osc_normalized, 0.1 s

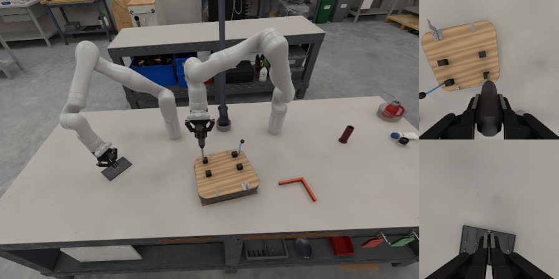R 358 -612 95, 0 21 -98, 84 -53 -11, 2. L 356 -132 285, 2 -2 -100, 0 -100 2, 30. Camera 1043 -77 929, -71 -2 -71, 2 100 -5

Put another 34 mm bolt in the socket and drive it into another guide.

[0.028, 0.137, 0.041, 0.086, -0.025, 0.064, 1.00, 0.000, 0.000, 0.000, 0.000, 0.000, 0.000, 0.54]
